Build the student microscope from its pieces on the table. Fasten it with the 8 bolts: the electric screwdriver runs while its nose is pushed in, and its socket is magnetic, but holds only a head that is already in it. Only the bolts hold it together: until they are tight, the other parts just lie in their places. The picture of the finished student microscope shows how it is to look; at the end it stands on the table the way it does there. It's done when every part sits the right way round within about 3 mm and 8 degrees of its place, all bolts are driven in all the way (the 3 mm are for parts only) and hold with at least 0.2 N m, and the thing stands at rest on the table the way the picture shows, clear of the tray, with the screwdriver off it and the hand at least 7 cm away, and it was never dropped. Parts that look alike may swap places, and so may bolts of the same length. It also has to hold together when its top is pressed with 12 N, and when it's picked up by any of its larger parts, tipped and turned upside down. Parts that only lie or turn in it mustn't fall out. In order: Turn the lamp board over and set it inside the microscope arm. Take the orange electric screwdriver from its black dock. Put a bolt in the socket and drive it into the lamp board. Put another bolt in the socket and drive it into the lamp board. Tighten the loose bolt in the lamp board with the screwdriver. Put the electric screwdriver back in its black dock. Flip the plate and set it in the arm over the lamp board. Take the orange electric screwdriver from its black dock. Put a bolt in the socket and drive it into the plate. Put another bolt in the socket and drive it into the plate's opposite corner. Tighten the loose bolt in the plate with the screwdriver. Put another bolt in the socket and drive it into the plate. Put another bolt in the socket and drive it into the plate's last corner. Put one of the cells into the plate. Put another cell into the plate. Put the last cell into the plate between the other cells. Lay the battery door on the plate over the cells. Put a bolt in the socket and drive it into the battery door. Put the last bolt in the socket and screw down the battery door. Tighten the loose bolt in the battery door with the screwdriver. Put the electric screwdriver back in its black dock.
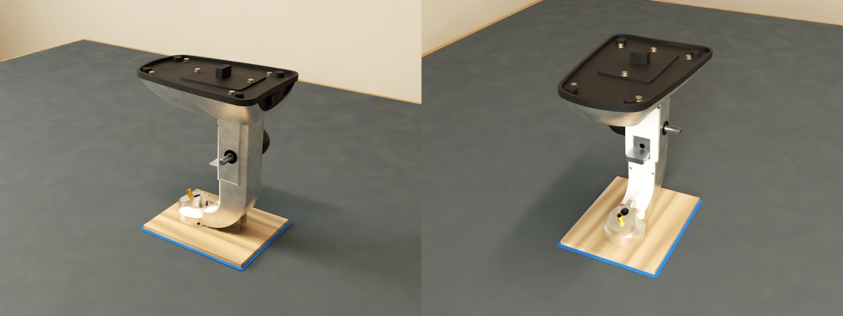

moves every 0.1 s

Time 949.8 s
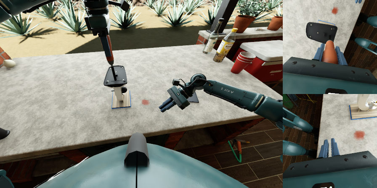C546 R524609327427563474467501594010e611561284 L466546350502600501515501401034e414507298

hold
hold
L501504500
hold
L500504500
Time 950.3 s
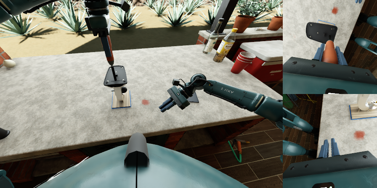C546 R524609327427563474467501594010e611561284 L467546350501600501515501401034e414507298

hold
hold
hold
L500504501
hold
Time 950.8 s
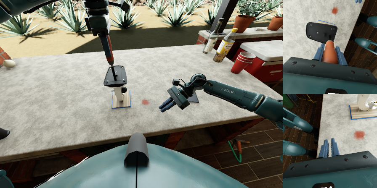C546 R524609327427563474467501594010e611561284 L466546350502600501515500401034e414507298

hold
L500504500
hold
L500504500500501500500
hold
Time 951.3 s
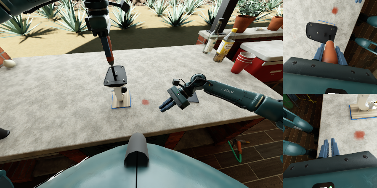C546 R524609327427563474467501594010e611561284 L466546350502600501514501401034e414507298

hold
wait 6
Le501534511
hold
hold
hold
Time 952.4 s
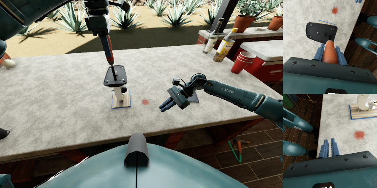C546 R524608326427563474467501594010e611561284 L466546350502600501515501401034e414515300

L500503500
L500500500e500496499
L500492500e501488497
L500483500e504481496
L500475500e506477495
